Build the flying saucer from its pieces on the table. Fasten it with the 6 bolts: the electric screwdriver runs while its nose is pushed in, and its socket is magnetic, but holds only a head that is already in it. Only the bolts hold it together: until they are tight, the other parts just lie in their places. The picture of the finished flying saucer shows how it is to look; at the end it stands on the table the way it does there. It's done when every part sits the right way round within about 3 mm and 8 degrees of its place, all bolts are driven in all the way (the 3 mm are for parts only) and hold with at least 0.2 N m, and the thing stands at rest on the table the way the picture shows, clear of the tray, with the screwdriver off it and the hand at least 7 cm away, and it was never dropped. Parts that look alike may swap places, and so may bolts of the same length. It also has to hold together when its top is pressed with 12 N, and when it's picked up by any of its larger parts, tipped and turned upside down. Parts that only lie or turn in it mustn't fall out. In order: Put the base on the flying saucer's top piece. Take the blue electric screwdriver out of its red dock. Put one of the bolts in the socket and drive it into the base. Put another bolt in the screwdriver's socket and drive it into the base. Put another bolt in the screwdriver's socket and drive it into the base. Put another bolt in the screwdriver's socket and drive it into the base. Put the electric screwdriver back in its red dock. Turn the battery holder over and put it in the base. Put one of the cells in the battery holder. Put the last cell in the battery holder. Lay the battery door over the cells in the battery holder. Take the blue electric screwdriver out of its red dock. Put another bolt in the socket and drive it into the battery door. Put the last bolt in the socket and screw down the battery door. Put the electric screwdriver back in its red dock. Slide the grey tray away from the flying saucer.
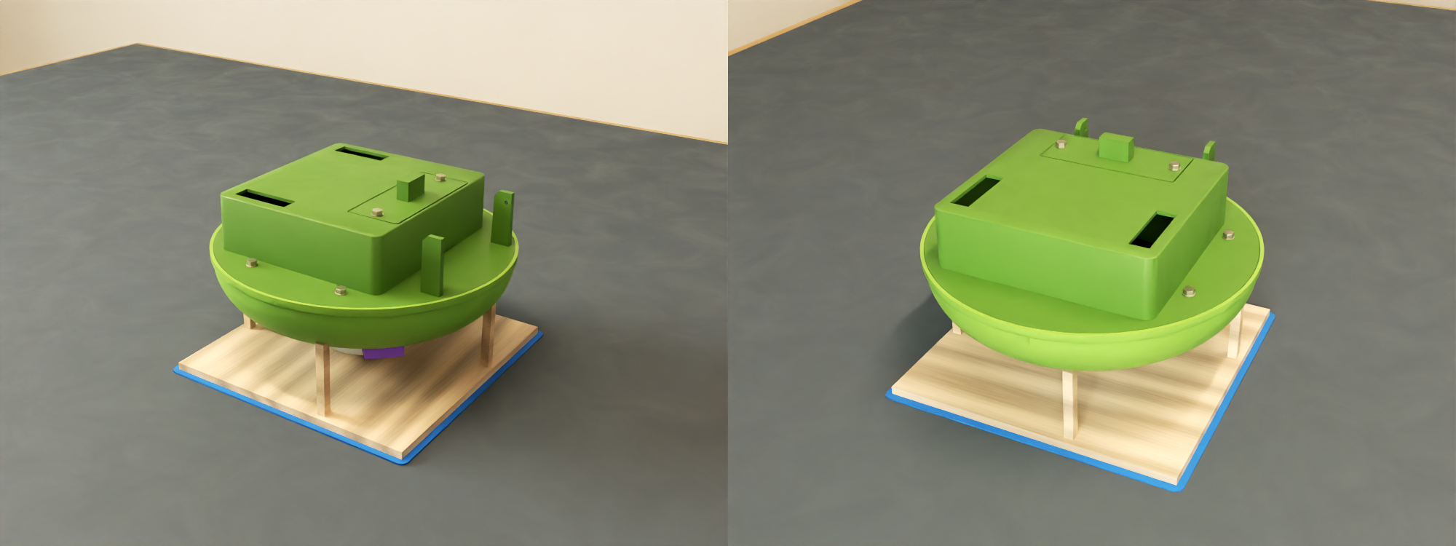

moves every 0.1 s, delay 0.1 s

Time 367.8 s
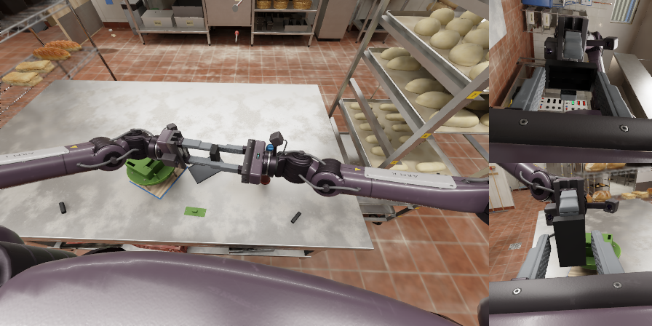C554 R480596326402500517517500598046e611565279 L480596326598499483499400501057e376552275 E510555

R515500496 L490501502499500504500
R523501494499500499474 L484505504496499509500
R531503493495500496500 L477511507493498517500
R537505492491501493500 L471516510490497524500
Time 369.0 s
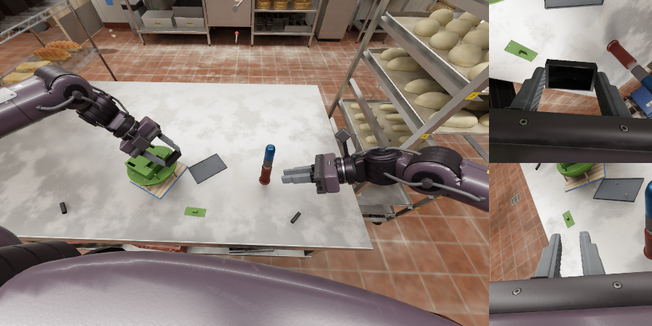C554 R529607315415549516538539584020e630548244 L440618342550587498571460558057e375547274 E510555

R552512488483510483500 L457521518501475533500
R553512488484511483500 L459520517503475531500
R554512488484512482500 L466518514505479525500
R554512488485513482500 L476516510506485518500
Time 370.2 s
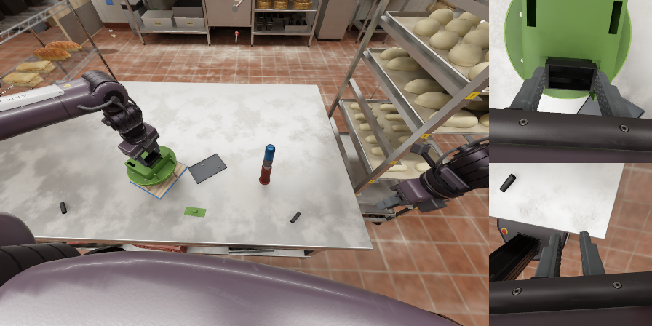C554 R600622300483598503597517515020e632547227 L416632352488598514547493588057e381545287 E510555

R531505493497510488500e499487504
R524503495498507491500
R517502496498505494500e499494503
R509501497499503496500
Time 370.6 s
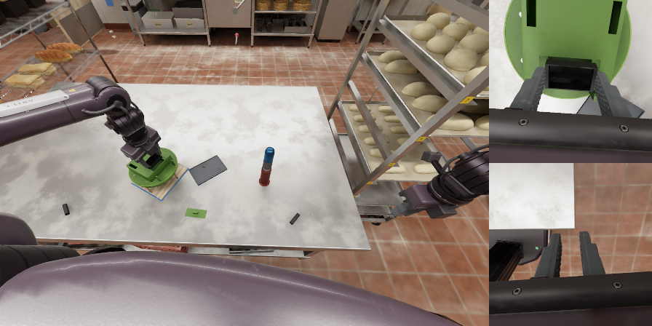C554 R612627297498600500600502502020e632547227 L416635352488598514547493588057e381546287 E510555

hold
hold
R500499499
L500499499
hold
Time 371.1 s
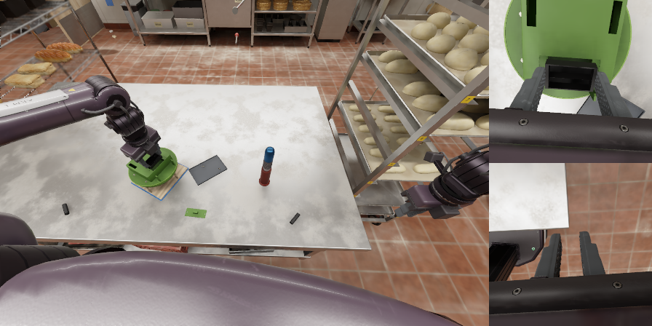C554 R614627297500600500600500500020e632546228 L416635352488598514547493588057e381546287 E510555

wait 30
L500501500
L500503500
L499504500500501500500
L499503500
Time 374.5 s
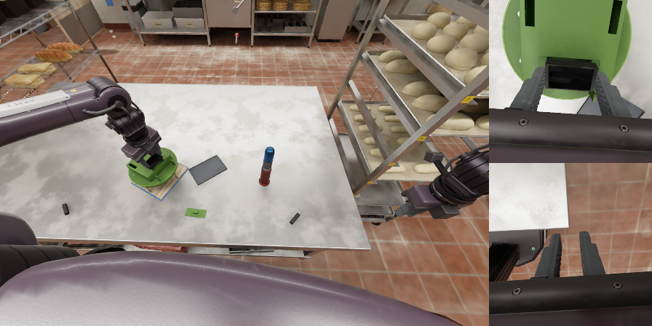C554 R614627297500600500600500500020e632546228 L416636353488598514547493588057e382547287 E510555

L500503500
L500504499
L500504499
L500504499
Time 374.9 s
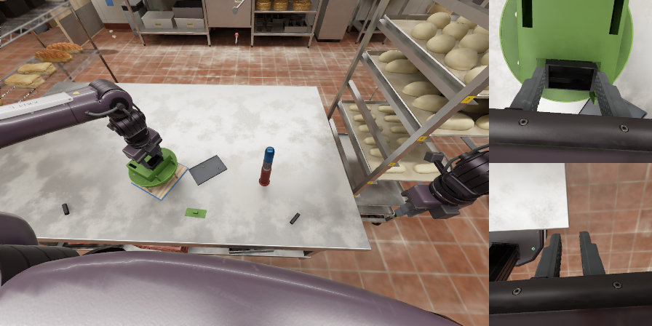C554 R614627297500600500600500500020e632546228 L416638353488598514548494587057e382547288 E510555

L499502498
L498500497
L499499497
L499499497
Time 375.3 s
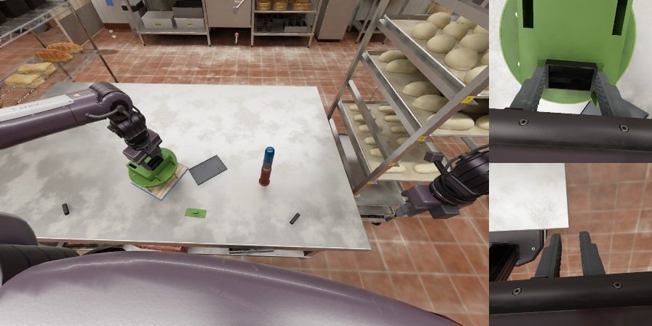C554 R614627297500600500600500500020e632546227 L415639352488598514548493587057e382547288 E510555

L499500498498500501500
L499500498497499502500
L499501498496499502500
L500501498496500502500
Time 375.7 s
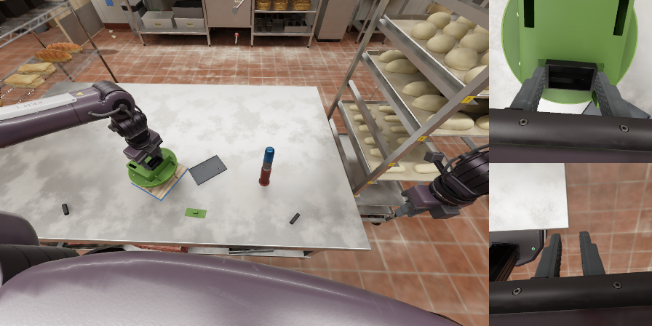C554 R614627297500600500600500500020e632546227 L415639352486598511547496588057e382547289 E510555

L501500498
L502500498
L502499498
L502499498499500499500
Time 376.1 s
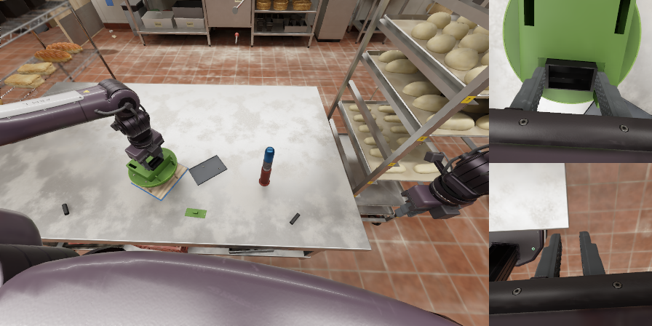C554 R614627297500600500600500500020e632546227 L416639352485598509547499588057e384547291 E510555

L501500499498500496500
L500501499496500492500
L500502499494501489500
L499502499495501490500
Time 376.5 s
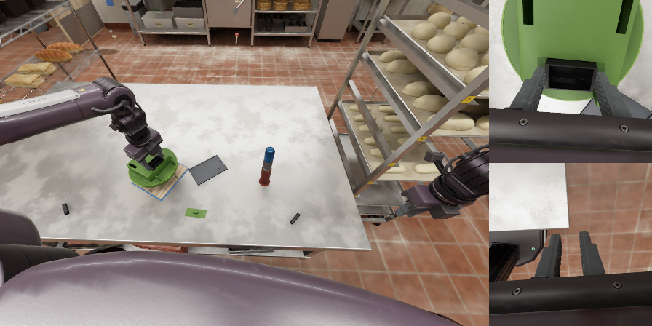C554 R614627297500600500600500500020e632546227 L416640352493600504547500588057e384547291 E510555

L500502499497500494500
L500503499
L500503499
L500503499
